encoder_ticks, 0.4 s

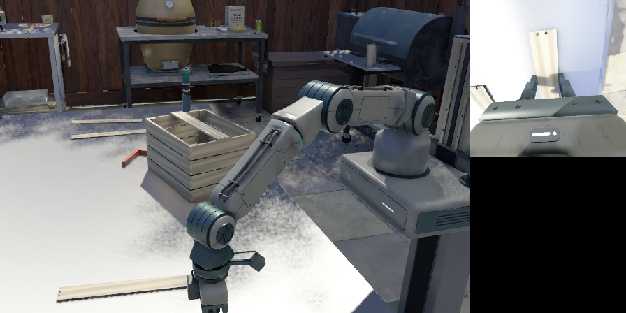R joints -26 72 1 51 -1 57 34, 671 309 12, 0 1 -100, 12 99 1, 42. Torso joints 529. Base. Camera 849 1012 662, -27 -89 -37, -96 29 2
1747,2872,2056,2629,2036,2693,2433,42,529,0,0,2048

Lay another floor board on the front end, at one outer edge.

1747,2868,2056,2630,2037,2696,2434,32,529,0,0,2048
